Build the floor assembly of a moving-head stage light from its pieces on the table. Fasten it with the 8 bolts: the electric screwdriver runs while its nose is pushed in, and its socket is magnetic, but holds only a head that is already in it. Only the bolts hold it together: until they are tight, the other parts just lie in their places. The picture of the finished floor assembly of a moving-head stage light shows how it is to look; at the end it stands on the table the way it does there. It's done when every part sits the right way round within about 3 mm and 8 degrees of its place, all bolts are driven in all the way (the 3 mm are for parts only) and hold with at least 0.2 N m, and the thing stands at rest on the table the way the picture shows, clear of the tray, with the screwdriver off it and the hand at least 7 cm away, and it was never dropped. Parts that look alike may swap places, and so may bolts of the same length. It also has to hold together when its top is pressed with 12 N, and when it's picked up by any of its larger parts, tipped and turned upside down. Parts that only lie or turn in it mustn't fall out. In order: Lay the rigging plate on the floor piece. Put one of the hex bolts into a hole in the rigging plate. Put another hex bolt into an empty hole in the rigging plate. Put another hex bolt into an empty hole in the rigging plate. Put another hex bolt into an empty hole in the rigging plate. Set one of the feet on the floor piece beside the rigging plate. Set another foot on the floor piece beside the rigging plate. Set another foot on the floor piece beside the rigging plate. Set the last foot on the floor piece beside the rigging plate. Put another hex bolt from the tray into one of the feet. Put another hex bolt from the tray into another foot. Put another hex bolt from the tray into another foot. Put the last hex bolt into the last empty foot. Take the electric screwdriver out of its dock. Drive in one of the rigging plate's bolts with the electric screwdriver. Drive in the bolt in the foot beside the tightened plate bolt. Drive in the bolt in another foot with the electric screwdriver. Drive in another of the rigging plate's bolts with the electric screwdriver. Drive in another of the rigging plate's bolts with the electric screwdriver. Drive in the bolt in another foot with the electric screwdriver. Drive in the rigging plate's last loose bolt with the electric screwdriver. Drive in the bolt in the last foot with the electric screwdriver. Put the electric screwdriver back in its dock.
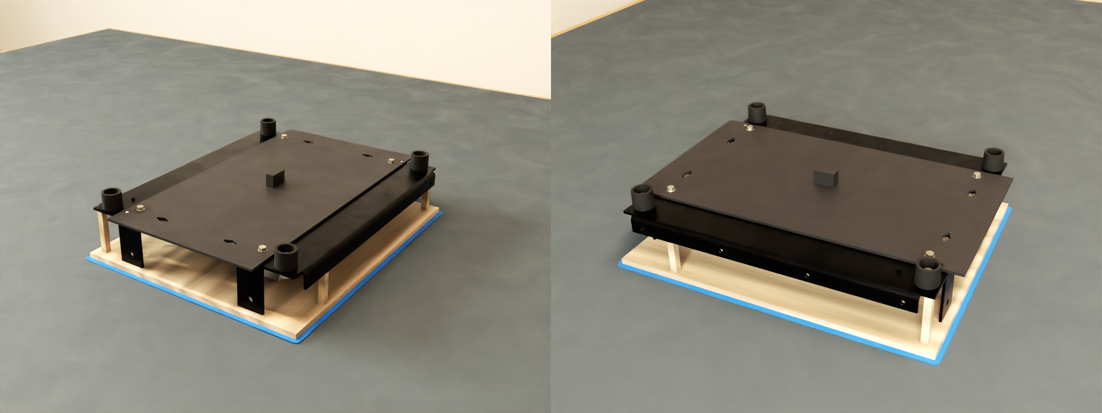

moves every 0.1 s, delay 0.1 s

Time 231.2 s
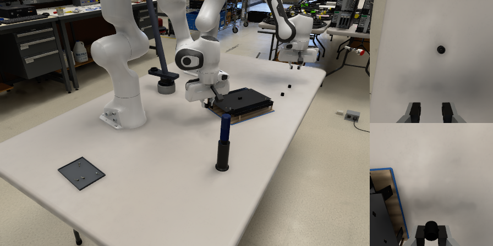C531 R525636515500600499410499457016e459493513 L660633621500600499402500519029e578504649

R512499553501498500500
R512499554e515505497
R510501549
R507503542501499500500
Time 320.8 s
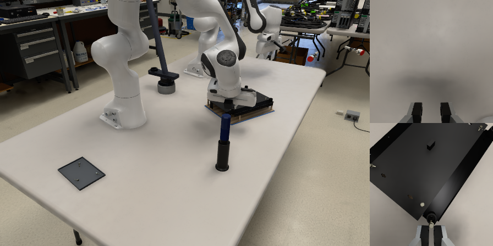C531 R551636507521588543591497460006e474500498 L626626648501600500420501439025e548491665

R501506500
hold
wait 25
R501501500
R501502499
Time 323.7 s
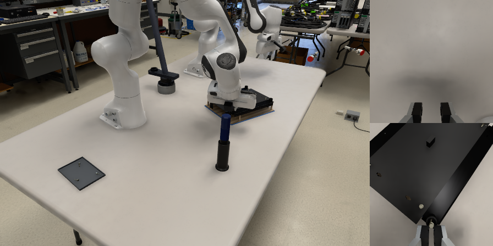C531 R552638507522588542591497459006e476501497 L626626648501600500420501439025e548491665

R500503499
R500502500
R500502500
R500501500
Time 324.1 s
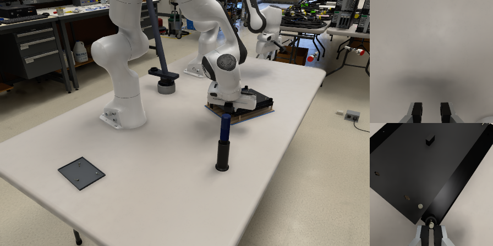C531 R552639507522588542591497459006e477502496 L626626648501600500420501439025e548491665

R499501500
hold
hold
hold
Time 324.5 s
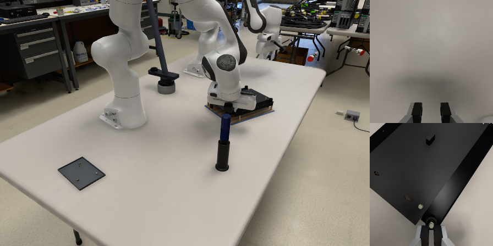C531 R552639507522588542591497459006e477502496 L626626648501600500420501439025e548491665

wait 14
R500500500500500500515
R500500500500500500507
hold
hold
hold
hold
hold
hold
hold
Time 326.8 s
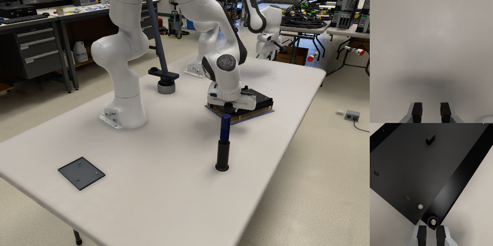C531 R552639507522588542591497459013e477502496 L626626648501600500420501439025e548491665

hold
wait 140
R500496500499499500500
R500490500498498500500
R500485500493495501500
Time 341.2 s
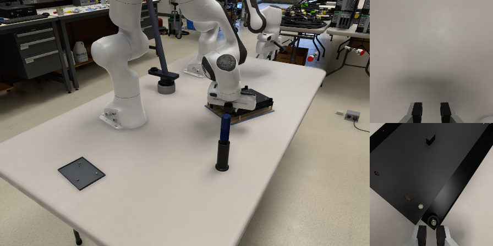C531 R551638507521588542592497460013e475501498 L626626648501600500420501439025e548491665

R500484500486491503516
R503488503481488504500
R504496506481488504500
R504505506482488505500
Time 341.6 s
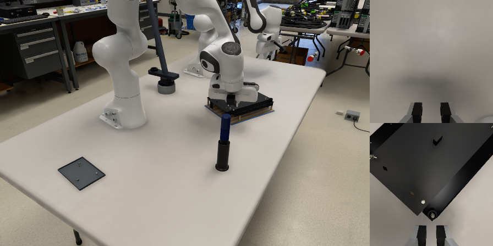C531 R552633507512596525596495474023e472498505 L626626648501600500421501439025e548491665

R502511504483487505500
R501514501485488505500
R500513500489491504500
R499509499493495503500
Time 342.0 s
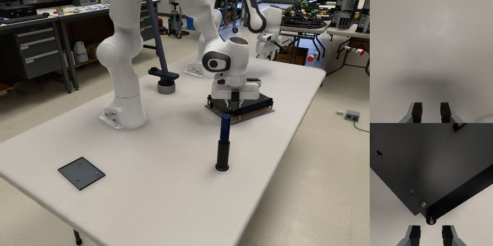C531 R553637509502600504600499492029e477500508 L626626648501600500420501439025e548491665

R500504499
R500501500499499500500
hold
hold
